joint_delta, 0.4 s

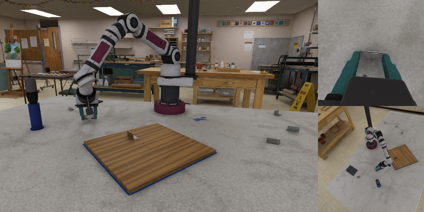R joints 30 60 81 -59 77 121, 279 -317 24, -54 -32 -78, -51 86 0, 41. Camera 1015 151 295, -95 -20 -26, -21 98 2

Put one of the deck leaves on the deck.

R466472535475514446496
